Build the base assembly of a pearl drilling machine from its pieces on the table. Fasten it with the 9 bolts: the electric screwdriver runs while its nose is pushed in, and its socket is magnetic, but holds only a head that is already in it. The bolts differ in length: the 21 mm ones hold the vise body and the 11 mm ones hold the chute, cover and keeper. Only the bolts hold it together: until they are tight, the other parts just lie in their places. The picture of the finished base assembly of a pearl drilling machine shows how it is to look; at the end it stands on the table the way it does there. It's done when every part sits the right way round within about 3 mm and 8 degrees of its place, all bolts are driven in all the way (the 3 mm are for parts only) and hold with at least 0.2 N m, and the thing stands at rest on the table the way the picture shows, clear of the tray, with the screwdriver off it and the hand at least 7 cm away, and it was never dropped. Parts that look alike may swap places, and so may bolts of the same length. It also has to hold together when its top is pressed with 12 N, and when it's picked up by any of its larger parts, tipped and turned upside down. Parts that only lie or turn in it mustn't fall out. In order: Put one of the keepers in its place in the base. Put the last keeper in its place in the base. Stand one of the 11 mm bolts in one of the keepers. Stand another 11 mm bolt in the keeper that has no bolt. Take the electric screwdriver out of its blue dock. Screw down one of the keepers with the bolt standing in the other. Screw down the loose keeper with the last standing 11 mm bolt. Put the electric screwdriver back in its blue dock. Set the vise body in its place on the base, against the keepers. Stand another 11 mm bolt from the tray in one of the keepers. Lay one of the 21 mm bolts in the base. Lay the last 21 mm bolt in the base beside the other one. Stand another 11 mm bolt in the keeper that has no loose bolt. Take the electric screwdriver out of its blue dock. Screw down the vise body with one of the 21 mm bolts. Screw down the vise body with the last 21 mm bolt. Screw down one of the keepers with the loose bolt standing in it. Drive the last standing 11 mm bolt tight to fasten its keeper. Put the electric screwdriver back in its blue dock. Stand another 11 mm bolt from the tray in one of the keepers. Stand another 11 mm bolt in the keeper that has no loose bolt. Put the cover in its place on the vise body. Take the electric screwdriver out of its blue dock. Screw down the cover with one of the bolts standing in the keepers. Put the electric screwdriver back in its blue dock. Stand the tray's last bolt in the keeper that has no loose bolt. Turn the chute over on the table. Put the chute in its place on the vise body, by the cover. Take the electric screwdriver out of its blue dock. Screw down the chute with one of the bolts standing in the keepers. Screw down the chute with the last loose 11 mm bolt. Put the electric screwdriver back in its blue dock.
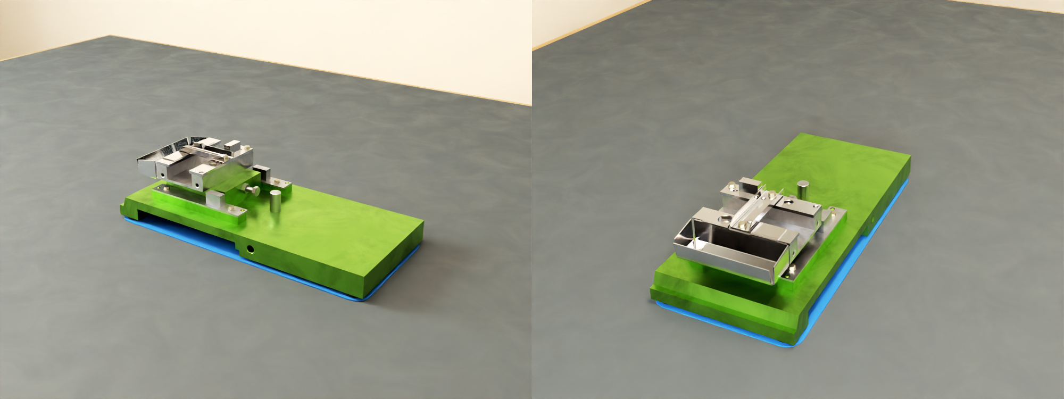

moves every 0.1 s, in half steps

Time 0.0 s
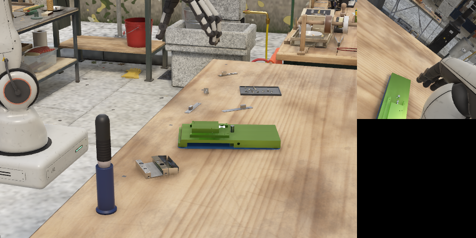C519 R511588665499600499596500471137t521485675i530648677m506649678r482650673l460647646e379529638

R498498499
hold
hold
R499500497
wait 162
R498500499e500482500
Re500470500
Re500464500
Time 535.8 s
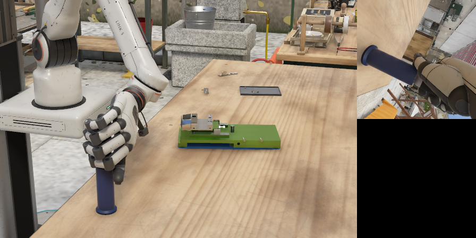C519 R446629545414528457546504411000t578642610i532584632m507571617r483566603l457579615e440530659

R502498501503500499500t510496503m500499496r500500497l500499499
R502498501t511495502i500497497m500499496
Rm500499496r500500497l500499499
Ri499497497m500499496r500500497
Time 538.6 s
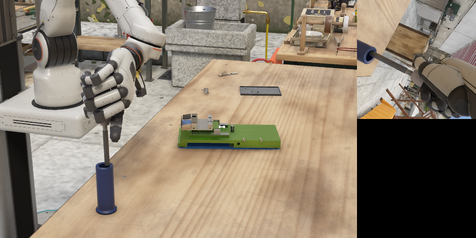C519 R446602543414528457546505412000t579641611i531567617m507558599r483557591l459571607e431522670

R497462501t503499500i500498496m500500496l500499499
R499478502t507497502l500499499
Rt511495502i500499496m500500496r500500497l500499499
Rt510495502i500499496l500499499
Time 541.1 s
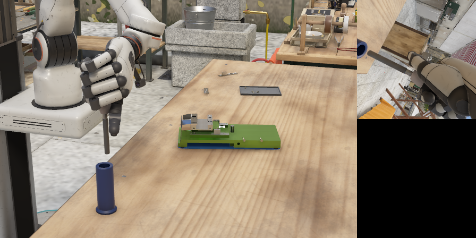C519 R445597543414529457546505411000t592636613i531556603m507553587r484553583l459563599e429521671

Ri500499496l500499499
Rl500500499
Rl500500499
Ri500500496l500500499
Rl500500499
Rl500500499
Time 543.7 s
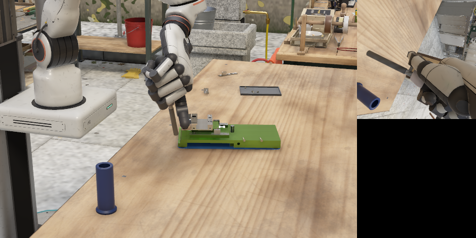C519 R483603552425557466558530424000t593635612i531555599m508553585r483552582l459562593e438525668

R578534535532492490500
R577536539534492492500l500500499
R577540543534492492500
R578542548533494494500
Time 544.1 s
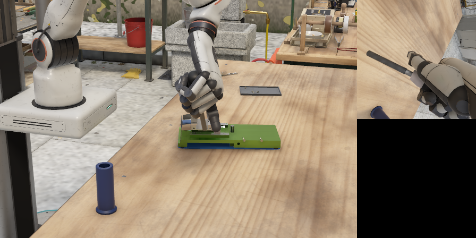C519 R501612562429567476563545437000t593635612i531555599m508553585r483552582l459562592e447531663

R571544554531494498500l500500499
R567544558531494498500
R564546559530494500500
R562548559530494502500
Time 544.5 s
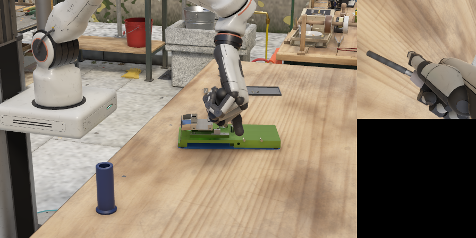C519 R516623574429570488566558452000t593635612i531555599m508553585r483552582l459562592e457540658

R561550561527496503500
R560548564524496504500
R553550564519496501500
R545556562514498502500
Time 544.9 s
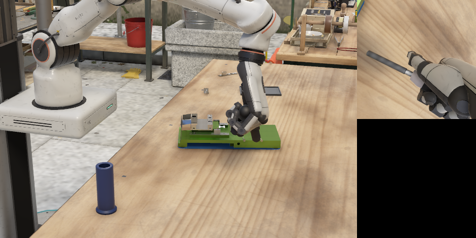C519 R528633587428569496565566464000t593635612i531555599m508553585r483552582l459562592e467551656

R530556552510498502500
R520554541
R510540524
R505530515
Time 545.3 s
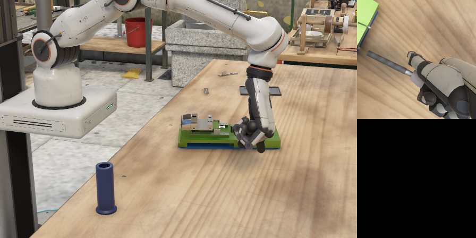C519 R533645596426567498564569468000t593635612i531555599m508553585r483552582l459562592e472555657

R500516504
hold
hold
hold
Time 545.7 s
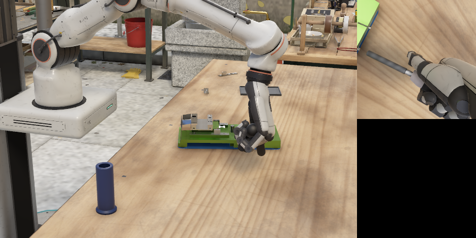C519 R533647596427568498565569467000t593635612i531555599m508553585r483552582l459562592e472556657

hold
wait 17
R499500502
R500506506499500497500
R497512512496500498500
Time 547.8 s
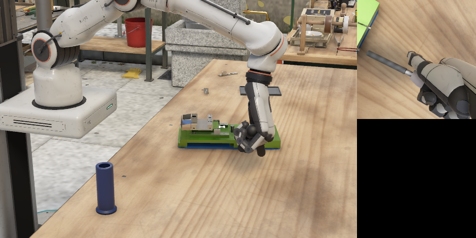C519 R533648597427568498565569467000t593635612i531555599m508553585r483552582l459562592e472555658

R497510516i500500496
R499504519
R498498514
Rm500501497r500501498
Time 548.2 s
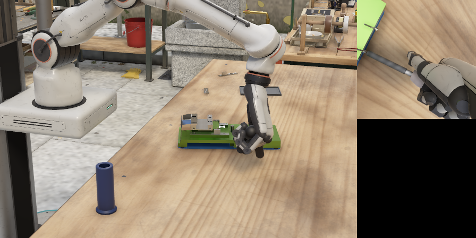C519 R533650600427568497565568466000t593635612i531555599m508553585r483552582l459562592e472553660

hold
hold
Rl500500499
hold
hold
Rm500501497
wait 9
R500496504
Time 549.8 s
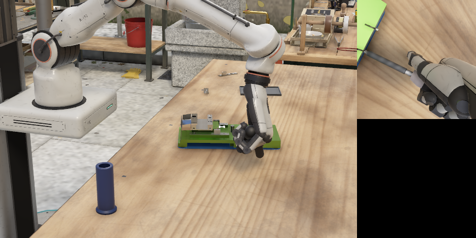C519 R533650600427568497565568466000t593635612i531555599m508552584r484552581l459562592e472553660

R500496506
R500496506
R498498506
R500498506
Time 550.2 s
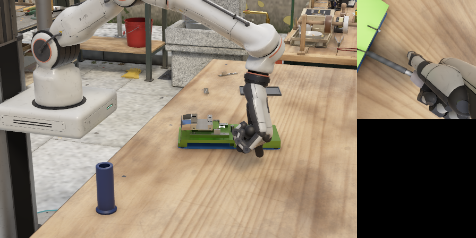C519 R533650601427568497565568466000t593635612i531555599m508552584r484552581l459562592e472553660

R500496504
R500496504
R498496504
R498496506
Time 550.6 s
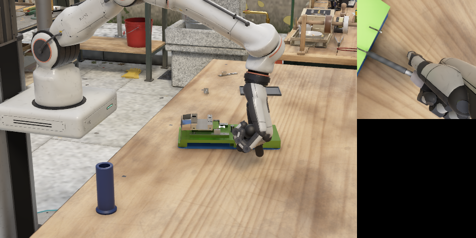C519 R533650602427568497565568466000t593635612i531555599m508552584r484552581l459562592e472552661

R499498502
R500498500r500501497
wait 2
Rm500501497l500500499
hold
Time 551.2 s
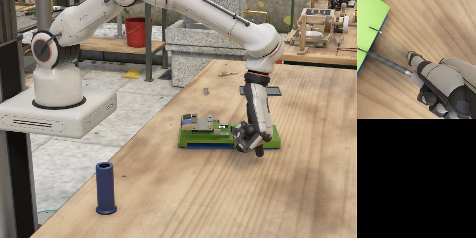C519 R533650602427568497565568466000t593635612i531554599m508552584r484552581l459562592e472552661

hold
Ri500500496
hold
hold
hold
Rm500501497
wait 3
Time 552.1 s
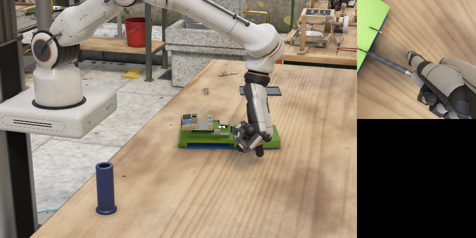C519 R533650602427568497565568466000t593635612i531554599m508552584r484552581l459562592e472552661

hold
Rl500500499
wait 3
R499498502499498497500
hold
hold
